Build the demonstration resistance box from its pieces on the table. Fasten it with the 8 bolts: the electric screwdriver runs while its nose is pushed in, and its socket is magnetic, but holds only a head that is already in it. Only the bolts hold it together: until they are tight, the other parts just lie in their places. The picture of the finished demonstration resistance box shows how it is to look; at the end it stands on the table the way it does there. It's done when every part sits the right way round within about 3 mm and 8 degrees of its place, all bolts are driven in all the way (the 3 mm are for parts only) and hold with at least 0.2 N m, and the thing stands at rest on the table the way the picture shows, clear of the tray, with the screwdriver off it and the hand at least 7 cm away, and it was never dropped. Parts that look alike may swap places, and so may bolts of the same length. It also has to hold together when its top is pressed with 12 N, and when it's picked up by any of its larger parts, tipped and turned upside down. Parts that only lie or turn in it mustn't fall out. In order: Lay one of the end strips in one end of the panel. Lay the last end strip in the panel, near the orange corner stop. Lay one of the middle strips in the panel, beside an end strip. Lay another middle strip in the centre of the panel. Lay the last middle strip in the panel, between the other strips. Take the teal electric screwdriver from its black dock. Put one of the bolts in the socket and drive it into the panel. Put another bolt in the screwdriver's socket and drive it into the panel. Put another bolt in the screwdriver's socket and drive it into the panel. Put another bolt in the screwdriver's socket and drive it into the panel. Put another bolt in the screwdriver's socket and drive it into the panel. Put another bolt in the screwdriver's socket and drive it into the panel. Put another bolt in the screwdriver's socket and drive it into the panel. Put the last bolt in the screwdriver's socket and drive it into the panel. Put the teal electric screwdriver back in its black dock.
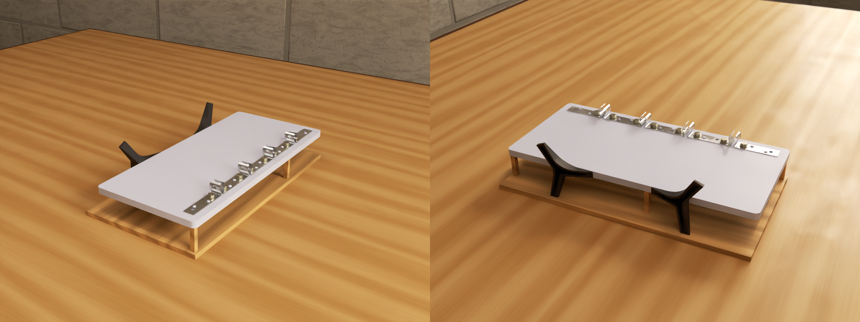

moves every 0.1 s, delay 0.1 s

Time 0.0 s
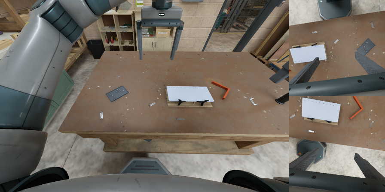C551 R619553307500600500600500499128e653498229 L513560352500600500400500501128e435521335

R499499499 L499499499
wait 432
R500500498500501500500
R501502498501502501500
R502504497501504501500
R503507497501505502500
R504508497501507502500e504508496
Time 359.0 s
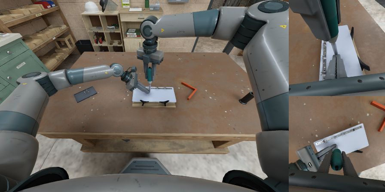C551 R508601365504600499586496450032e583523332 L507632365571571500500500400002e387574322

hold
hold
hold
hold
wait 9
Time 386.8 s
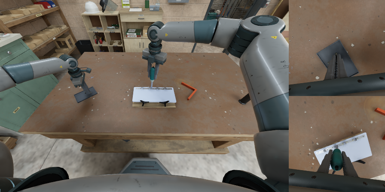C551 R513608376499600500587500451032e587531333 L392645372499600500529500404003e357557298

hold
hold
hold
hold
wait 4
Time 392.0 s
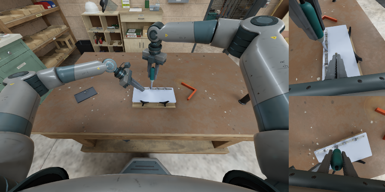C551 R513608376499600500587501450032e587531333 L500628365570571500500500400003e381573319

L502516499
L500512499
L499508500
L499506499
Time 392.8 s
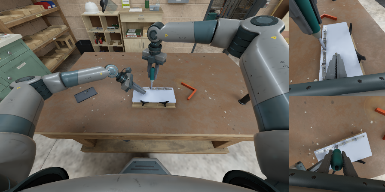C551 R513608376499600500587501450032e587531333 L500633365571570500500501400003e382577318

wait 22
R501501499
R501499499
R501497499
R501495500
R501493500
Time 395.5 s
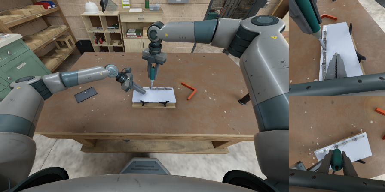C551 R513607376499600500587501450032e587531333 L500633365571570500500501400003e382577318

R500489500
R500486500
R500485499
R502482496500500503500
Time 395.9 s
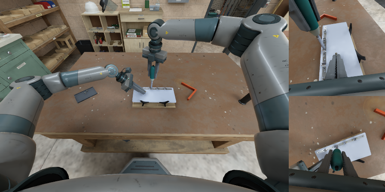C551 R513604376499600500587501450032e586529333 L500633365571570500500501400003e381577318

R504477491500500508500
R508479484500500518500
R512486474500500528500
R513498470500500533500
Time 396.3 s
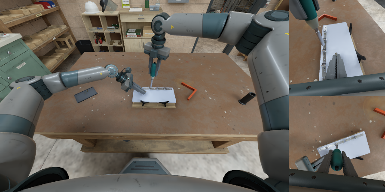C551 R515598372482598500585516450032e601530328 L500633365571570500500501400003e382577318

R510508472500500531500
R503513479499500522500
R497514488499500512500
R494511495
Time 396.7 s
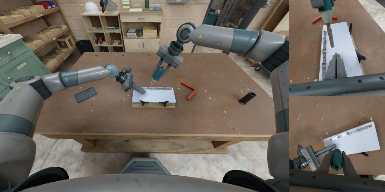C551 R516601365455589500577539450032e619543320 L499633365571571500500501400003e381577318

hold
hold
hold
hold
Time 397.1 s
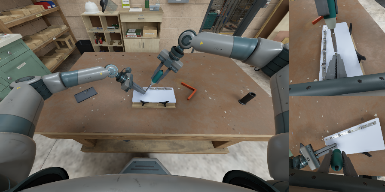C551 R515603364454589500577540450032e620545320 L500633365571571500500501400003e381577318

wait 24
R499500500
R498503500
R496506501
R495508500e495503503
R495506500 Le502499502
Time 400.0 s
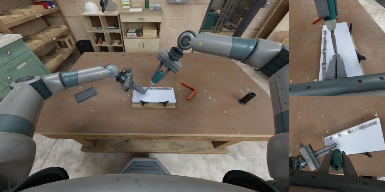C551 R515605365454589500577540450032e619545321 L500633365571571500500501400003e381577318

hold
R498502499
R499501499501500501500
hold
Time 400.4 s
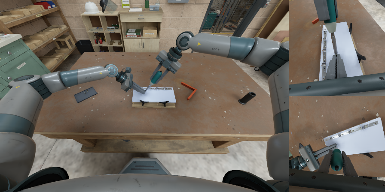C551 R514605365454589500577540450032e618544321 L499633365571571500500501400003e381576318

R500499499
hold
hold
hold
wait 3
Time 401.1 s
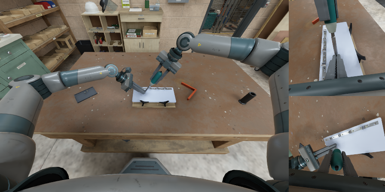C551 R514605365453588500577540450032e619544321 L499633365571571501500501400003e381575318

hold
hold
hold
hold
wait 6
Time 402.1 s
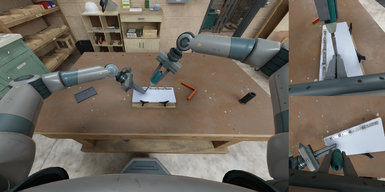C551 R514605365453588500577540450032e619544321 L499633365571571501500501400003e381575318

hold
hold
hold
hold
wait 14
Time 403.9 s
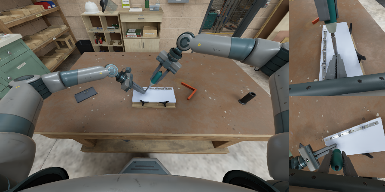C551 R514605365453588500577540450032e619544321 L499633365571571501500501400003e381575318

hold
hold
hold
hold
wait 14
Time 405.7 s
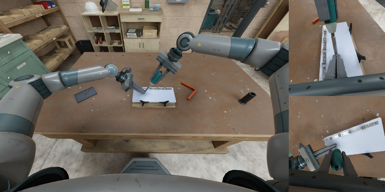C551 R514605365453588500577540450032e619544321 L499633365571571501500501400003e381575318

hold
hold
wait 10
L500503498500500500515
R500499499 L500503498500500500507
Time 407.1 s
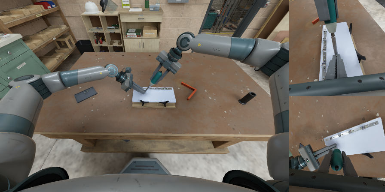C551 R514605365453588500577540450032e619544321 L499633365571571501500501400011e381575318

hold
L500503500500500501500
hold
hold
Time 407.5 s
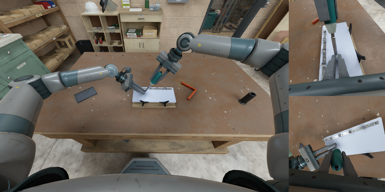C551 R514605364453588500576541450032e619545321 L499633365571570500500500400009e381576318

R501496499 L499502500
R504491499 L496497500
R505485501500500497500 L490490500500499501500
R501479506500500490500 L481480501499498502500
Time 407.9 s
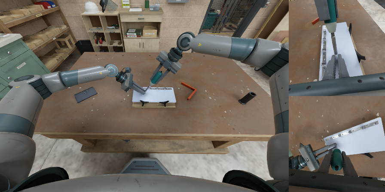C551 R515604364453588500576541450032e619543320 L499633364571571500500500400009e380575318

R492476514499500481500 L469475501495494503500
R480478524499500471500e419460535 L455480502488486506500
R474487529500500467500e401471537 L443491502480478510500
R475501526501500470500 L439500503476472512500
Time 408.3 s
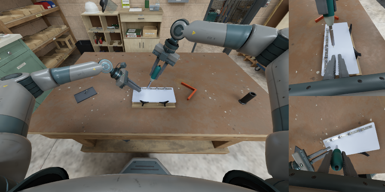C551 R512597370475597499584521450032e597532330 L487626365567574501510492401009e373568314

R482512517501500479500 L438506502475469513500e481477487
R493517509501500489500 L439509502476467514500
R499516502 L438508502478466515500
R502511499 L437509502479465515500
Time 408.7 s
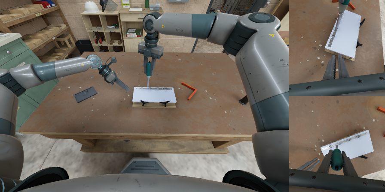C551 R506602376499600499587500450032e582531334 L466628366555583501548469418009e366561308

L435507502480464514500
L434506502481463514500
L434505501483462514500
L436505502485462515500e491484491
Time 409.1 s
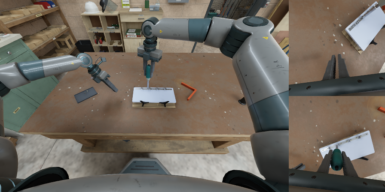C551 R506604376499600499587500450032e581532334 L443631367541591500582463456009e360556302

L437504504486461515500
L438504505488461515500
L437504505490460514500
R501498499 L435505505492460514500
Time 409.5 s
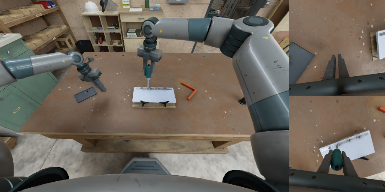C551 R506604376499600499587501450032e581532334 L418633368523597500597477510009e357551298

L435506504493460514500
L438507504495461514500e497494496
Re497504501 L445508503496464513500
L454511501498469511500e500498499
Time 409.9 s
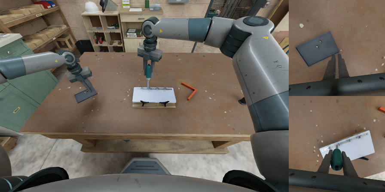C551 R506604376499600499587500450032e581532334 L399636370510600500586492551009e355550295

Re497506501 L464513500499477509500
L478513500500486506500e502503502
Re497498502 L490510500
L498509498e502509503
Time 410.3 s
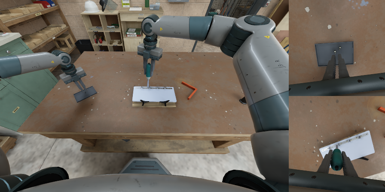C551 R506601376499600499587501450032e581532334 L387638370500600500570500572009e355548295

hold
hold
hold
hold
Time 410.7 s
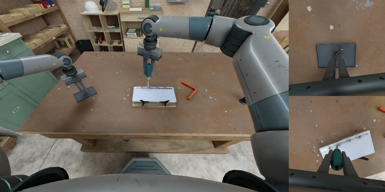C551 R506602376499600499587500450032e581531334 L387640370500600499570501572009e355549295

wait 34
R502499499 L501499499
R503501500 L502500498
R503502500 L502502498
R503501500 L502506498
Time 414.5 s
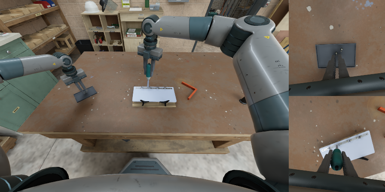C551 R507602376499600499587500450032e582532334 L387641370500600499570501572009e355549295

R502500499 L501507498
R502501499 L500506499
R501502498 L500503500
hold
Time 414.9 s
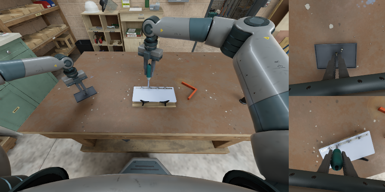C551 R507603376499600499587501450032e582532334 L387643370500600499570501572009e355550296

hold
L501499499
hold
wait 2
L501499499500500500503
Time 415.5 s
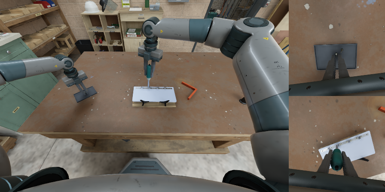C551 R507604376499600499587500450032e582533334 L387643370500600499570501572009e355550296

R501500499 L501499499500500500503
R501503499 L501499499500500500496
R501505499
R501506499 L499499499
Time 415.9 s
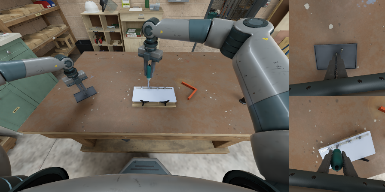C551 R507605376499600499587500450032e582533335 L387643370500600499570501572004e355550296

R500506499 L499499500
R500506499 L499499501
L499499501
R501504499500500500500
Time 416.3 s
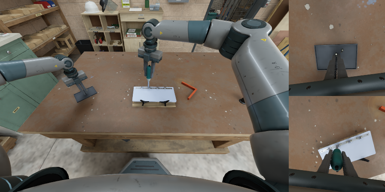C551 R507605377500600499587500450032e582534335 L386644371500600499570501572004e355550296

hold
L501499500500500500495
hold
hold
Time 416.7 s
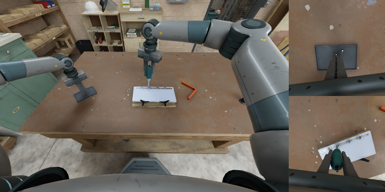C551 R507606377500600499587500450032e582534335 L386643371500600499570501572003e355550296

hold
hold
hold
hold
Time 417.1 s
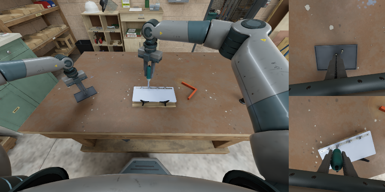C551 R507606377500600499587500450032e582534335 L386643371500600499570501572003e355550296

hold
hold
hold
hold
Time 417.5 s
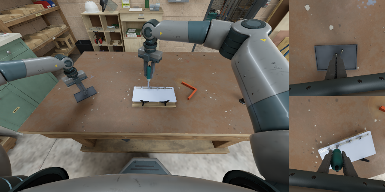C551 R507606377500600499587500450032e582534335 L386643371500600499570501572003e355550296

hold
hold
hold
hold
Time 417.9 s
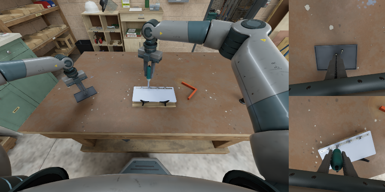C551 R507606377500600499587500450032e582534335 L386643371500600499570501572003e355550296

hold
hold
hold
hold
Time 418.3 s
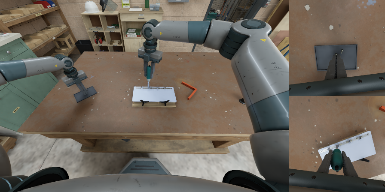C551 R507606377500600499587500450032e582534335 L386643371500600499570501572003e355550296

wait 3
R501503499 L501495499
R501504499 L501489498
R501505499 L508483498501504499500
R501505499 L519479499501511497500
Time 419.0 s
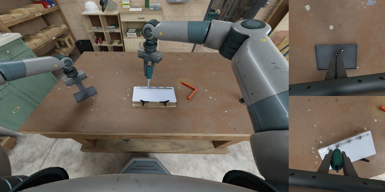C551 R507606377500600499587500450032e582534335 L387641370500600500570500571003e355549296

R501505499 L535479499501520493500
L551483497501529490500
L562487495502536488500
L568489494504540487500e509502512
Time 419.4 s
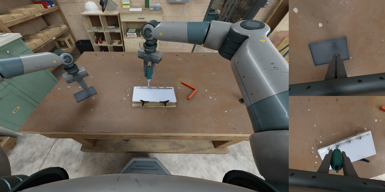C551 R507607377500600499587500451032e582534335 L399635370508600500585493552003e356549297

L570490494506541486500
L571491493508541485500
L571493493510541485500
L571491494512540485500
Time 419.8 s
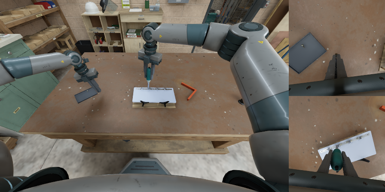C551 R507609377499600499587500450032e582536335 L423635369524597499597476504003e359553301

L570489495514539485500e513510515
L570489496515539485500
L569489496517538486500
L571489495518538486500
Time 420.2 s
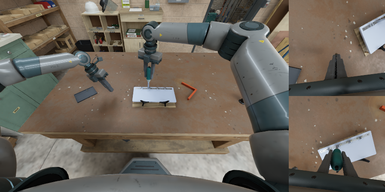C551 R507606377499600499587500450032e581534335 L447629367540592500582464455003e364554307

L571489494520537486500
L570487494521536485500e520517518
Re499503501 L569485496523535485500
L568484498524534485500e524519518
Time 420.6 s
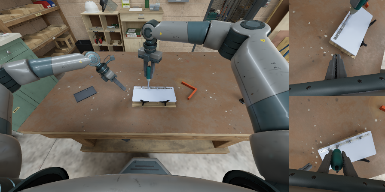C551 R507605377499600499587500450032e581534335 L471624366554584500547469417003e371558313

L567487499525531486500
L563495498524528487500
L551504497520522489500
L534514497513514493500
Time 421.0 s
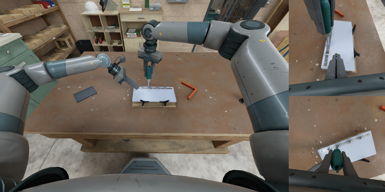C551 R507606377499600499587500450032e581534335 L493622366567574500509492401003e379567319

L517520498507507496500
L507521499
L501517499
L500511499
